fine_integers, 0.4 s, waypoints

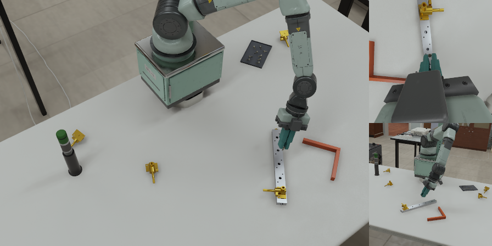R 473 96 95, 22 -38 -90, -56 -80 21, 8. Camera 962 -648 1276, -50 35 -79, 57 82 0
47288,9572,9466,26758,-7815,4632,837

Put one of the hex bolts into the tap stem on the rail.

54924,4219,8294,26224,-12341,5067,0
